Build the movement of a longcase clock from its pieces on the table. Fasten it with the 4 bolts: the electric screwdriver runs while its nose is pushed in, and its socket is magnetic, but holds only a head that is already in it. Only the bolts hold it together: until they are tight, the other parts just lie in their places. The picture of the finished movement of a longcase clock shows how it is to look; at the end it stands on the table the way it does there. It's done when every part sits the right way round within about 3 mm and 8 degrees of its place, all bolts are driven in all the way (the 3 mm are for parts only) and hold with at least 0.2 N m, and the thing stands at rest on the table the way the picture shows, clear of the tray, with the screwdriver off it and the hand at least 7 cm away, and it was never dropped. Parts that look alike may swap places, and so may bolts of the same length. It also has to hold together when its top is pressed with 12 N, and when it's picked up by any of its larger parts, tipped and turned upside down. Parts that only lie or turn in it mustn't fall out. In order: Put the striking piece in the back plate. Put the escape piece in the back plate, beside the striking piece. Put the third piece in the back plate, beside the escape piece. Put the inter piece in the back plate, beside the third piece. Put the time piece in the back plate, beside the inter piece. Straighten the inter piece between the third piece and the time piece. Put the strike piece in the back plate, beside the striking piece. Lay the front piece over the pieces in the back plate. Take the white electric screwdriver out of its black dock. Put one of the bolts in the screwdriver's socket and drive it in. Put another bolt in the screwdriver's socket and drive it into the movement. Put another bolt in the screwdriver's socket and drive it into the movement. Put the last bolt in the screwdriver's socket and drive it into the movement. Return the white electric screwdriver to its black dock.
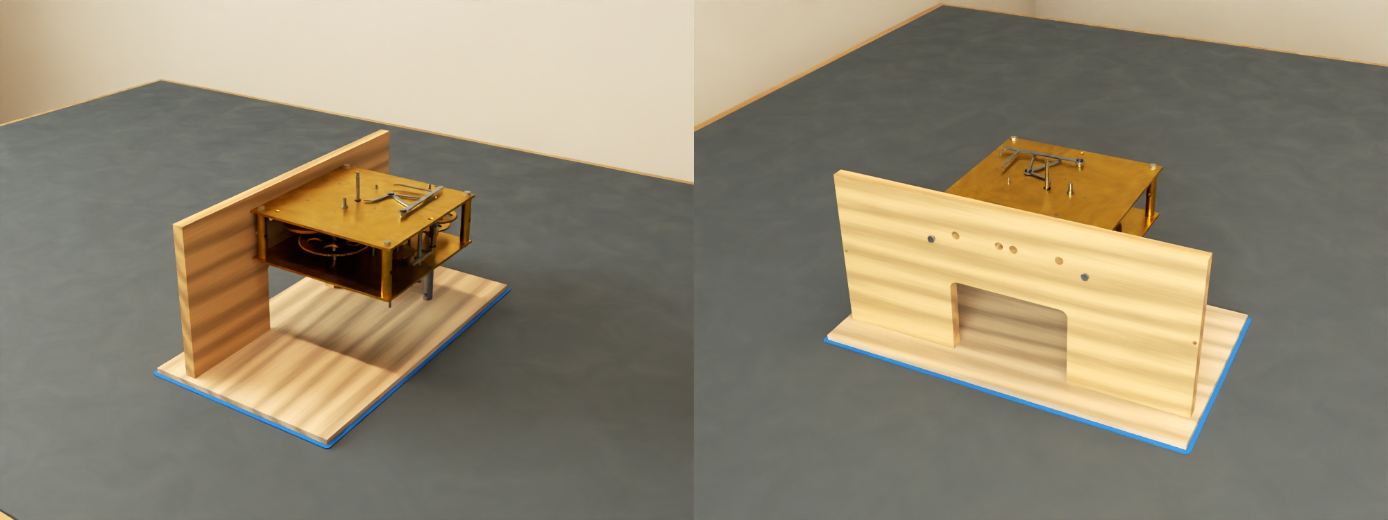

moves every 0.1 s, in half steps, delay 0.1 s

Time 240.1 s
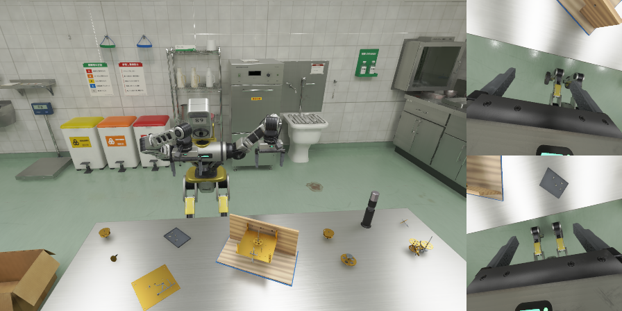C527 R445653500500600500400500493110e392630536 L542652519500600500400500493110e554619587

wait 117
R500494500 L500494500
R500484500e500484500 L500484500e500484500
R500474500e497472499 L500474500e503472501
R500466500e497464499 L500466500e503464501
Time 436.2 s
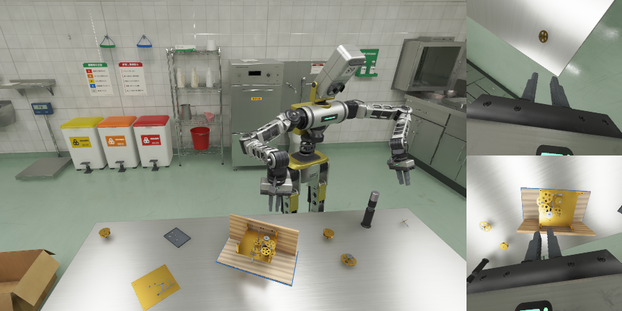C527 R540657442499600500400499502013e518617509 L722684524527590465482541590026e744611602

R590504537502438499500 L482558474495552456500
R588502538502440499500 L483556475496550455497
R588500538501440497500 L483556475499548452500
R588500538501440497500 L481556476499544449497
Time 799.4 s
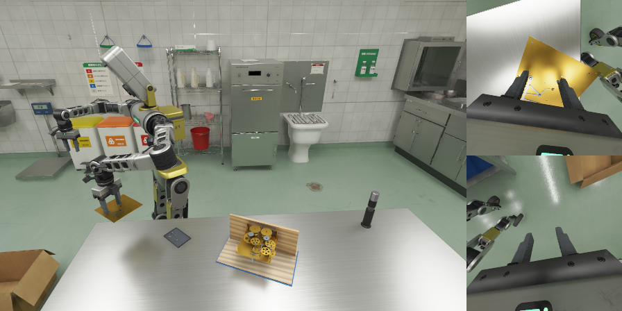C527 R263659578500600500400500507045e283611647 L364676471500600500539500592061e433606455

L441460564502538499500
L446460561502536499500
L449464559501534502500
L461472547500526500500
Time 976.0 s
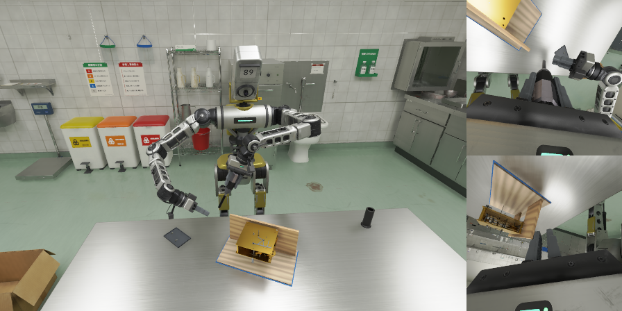C527 R468691478576564508455543578011e399642539 L495653481459591495409459490032e584598511

R475458497450452526500 L525410492493514497500
R475458497454448525500 L548426483490524492500
R474458495457446526500 L569446475486534488500e530474515
R474460495460444527500 L583470471486542488500
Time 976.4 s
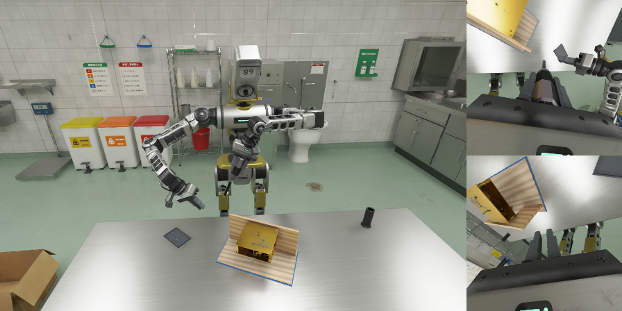C527 R463682477559581507423553535011e396634537 L503635479463593495407463506032e587590513

R475460497464442529500 L590486471485548486500
R475460497468440529500 L592498470485550486500
R475458497471440529500 L591502469485550486500e533502513
R475456497475438529500 L591502469486550485500
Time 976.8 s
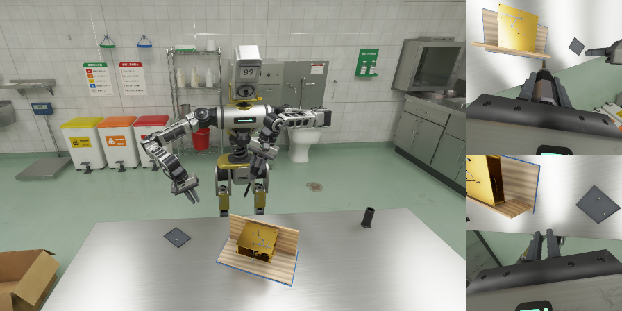C527 R457673476537593505409537483011e396629534 L523633472471596496413475543032e596589516

R475456497480436529500 L594500466488550484500
R476456496483434529500 L596500465489550486500
R478456495485434530500 L593498465489550486500
R479460496490442527500 L591498469491552485500e515498510
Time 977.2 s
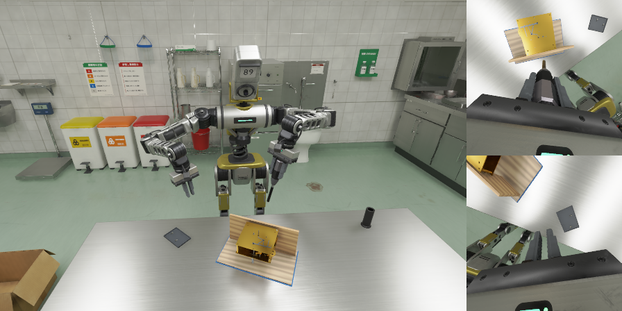C527 R451663475513599502424511435011e398625529 L544633465480598497434489574032e602591519

R482468497496456521500 L590498471493552485500
R489482497498474513500 L592498470493552485500
L594498469494552487500
L588498472497550488500
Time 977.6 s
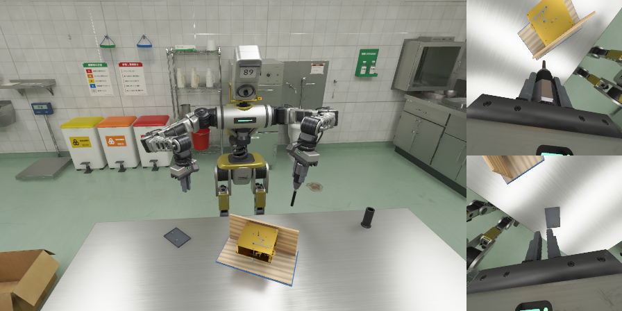C527 R448657475500600500445500417011e400622525 L565633458490599497468499595032e605591521

L579500473497544488500e498494501
L558500479497534490500
L535496488499524494500
L519496496500512496500
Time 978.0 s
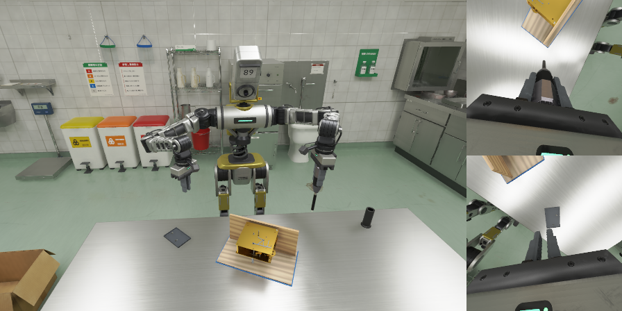C527 R448657475500600500445500417011e400622525 L580633453497600498497502600032e606591521

R498500501 L504498500499504498500
hold
hold
hold
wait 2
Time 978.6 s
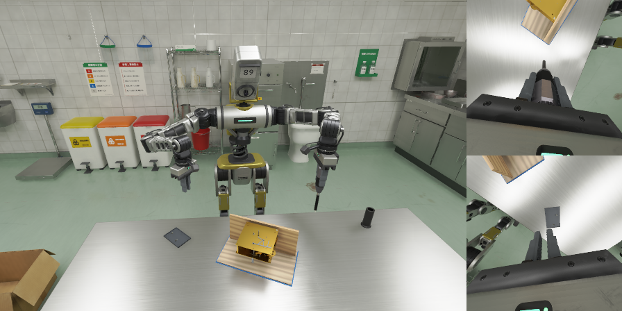C527 R448657475500600500445500417011e400622525 L582633452498600498500502600032e606591521

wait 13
R497494502 L496492498 B500500493
R486494508500502500500 L483492491500504500500 B500500481
R471498518500508500500 L462494483500508500500 B500500467
R459502525500510500500 L447498478499510498500 B500500454
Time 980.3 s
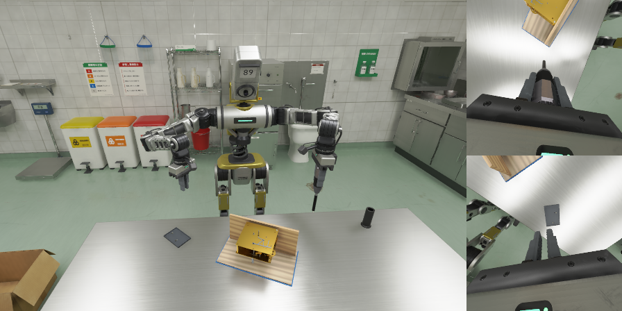C527 R444656477499600500442500419011e398622529 L577633450497600498504502600032e602591518

R457500529500510500500 L444498480499510498500 B500500443
R464500529499510498500 L447498485500510500500 B500500436
R472500527499508498500e482480539 L457498491500508500500 B500500431
R480500521500506500500 L469498495499506498500 B500500429
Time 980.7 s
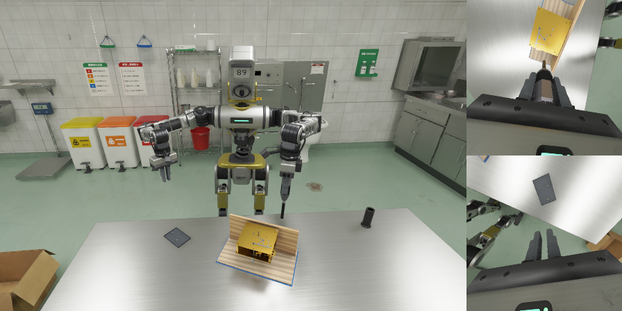C527 R418656497500600500424500435011e385619558 L540633438497600499528502596032e577591500

R489500513502504499500 L482498497 B500500430
R498500504 L496498500 B500500434
R506500494500498500500 L509498499 B500500441
R511498484501496502500 L525496499501496502500 B500500450
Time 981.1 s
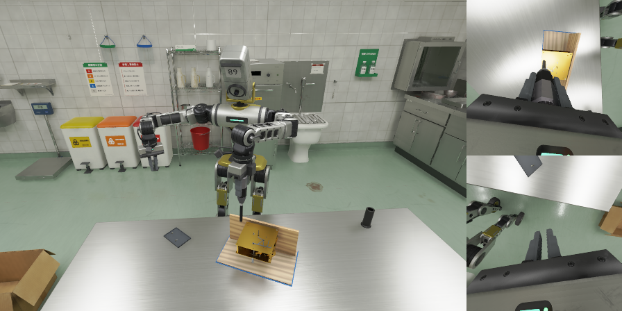C527 R398657522501600500410501456011e380617590 L502633436498600499551502586032e551591489

R515498475501494502500 L538496498501494502500 B500500462
R520500464500492500500 L548498494500492500500 B500500476
R524500455500488500500 L559498493500488500500e560494494 B500500490
R524500455500488500500 L561498493501488502500
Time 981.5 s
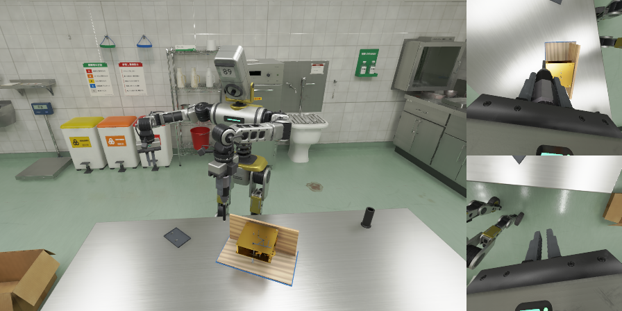C527 R394656531500600500407501463011e382619600 L491633437498600499558502582032e546591483

R522498463500492500500 L551498495500492500500
R513500478500494500500 L529498499500494500500
R505502492 L510496501
hold
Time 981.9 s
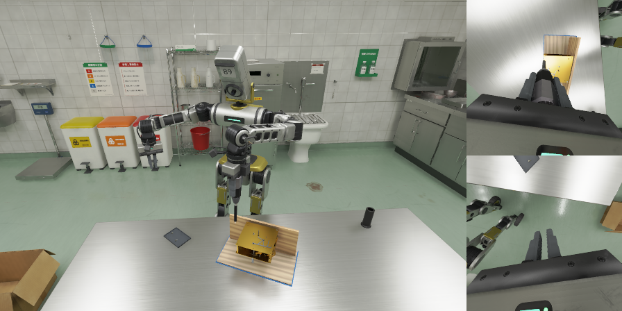C527 R398656523500600501410501457011e383622591 L501633435497600499552502586032e557591482

R500498500 L501498502
R499504498 L504504500
hold
L500500500
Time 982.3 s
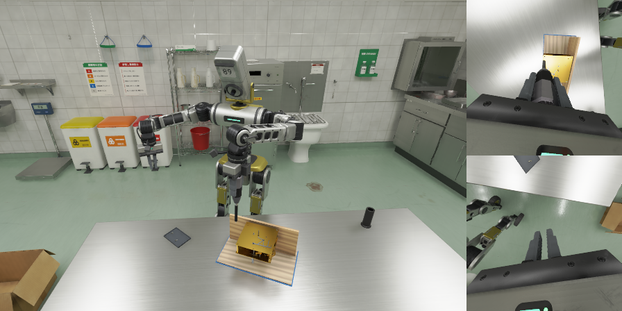C527 R398657523500600501410501456011e383622590 L502633435497600499551502586032e557591482

L500498500
hold
hold
hold
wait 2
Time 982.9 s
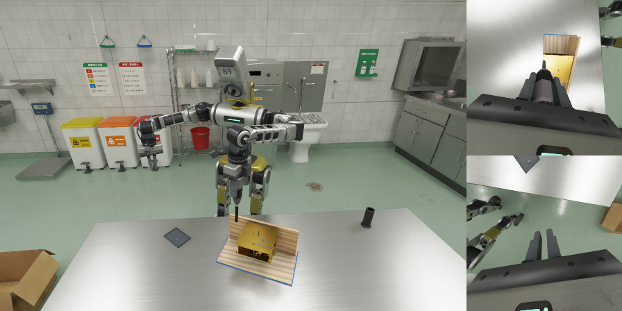C527 R398657523501600501410501456011e383622590 L502634435497600499551502586032e557591482

hold
hold
hold
hold
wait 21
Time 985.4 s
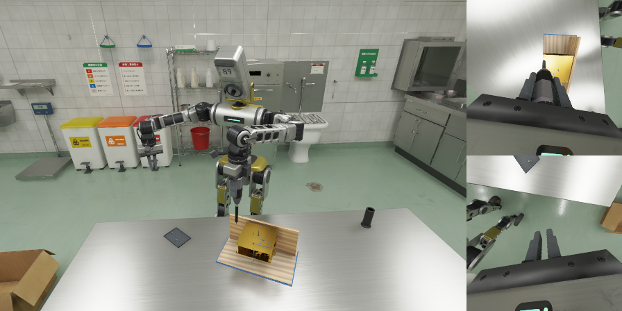C527 R398657523501600501410501456011e383622590 L502634435497600499551502586032e557591482

hold
hold
hold
hold
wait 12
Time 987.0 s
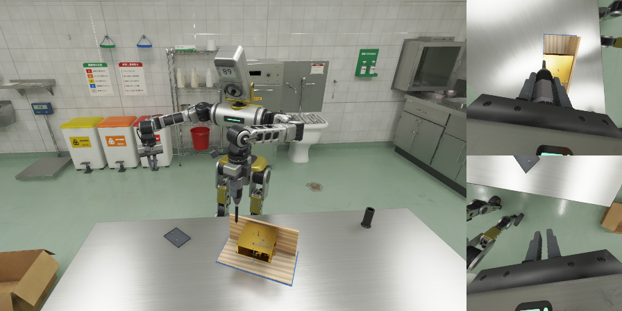C527 R398657523501600501410501456011e383622590 L502634435497600499551502586032e557591482

hold
hold
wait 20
L501504502
L503520501
